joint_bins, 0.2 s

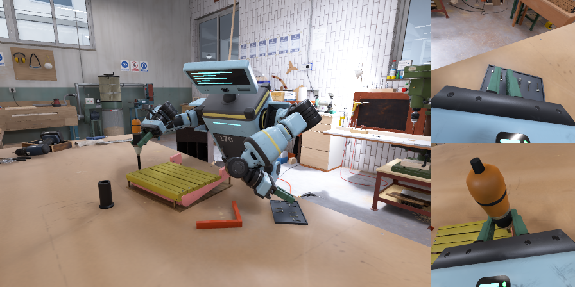R joints 111 28 -61 109 -150 93 62, 656 -116 939, 83 0 -56, 0 -100 0, 35. L joints 143 39 -136 87 -90 115 162, 482 460 795, -48 72 -50, 84 55 0, 13. Torso joints 259. Base. Camera 1240 719 1153, -78 -59 -22, -60 80 0

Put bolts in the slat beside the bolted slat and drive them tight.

120 125 138 128 122 132 121 0 127 128 128 128 128 128 128 30 129 128 128 128
